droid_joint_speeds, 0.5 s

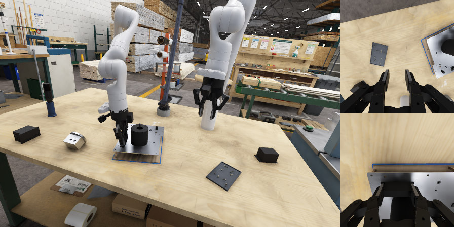R joints 40 46 18 86 -26 51 -84, 517 -27 75, -4 13 -99, -96 -28 0, 54. L joints -11 20 -18 89 6 71 4, 496 318 272, 0 0 -100, -19 -98 0, 35. Camera 1110 328 501, -89 -22 -39, -28 95 10

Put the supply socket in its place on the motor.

[0.00, 0.01, 0.00, 0.00, 0.00, -0.01, 0.01, 0.25, 0.00, 0.00, 0.00, 0.00, 0.00, 0.00, 0.00, 0.58]
